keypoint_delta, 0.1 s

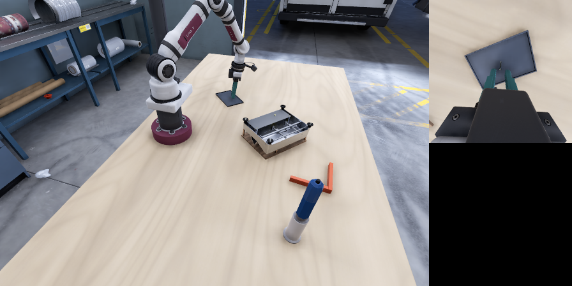R 99 566 1030, -10 99 1, 2 0 100, 20. Camera 591, 0 66 75, 100 0 0

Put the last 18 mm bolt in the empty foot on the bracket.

R500501500500500506500500494
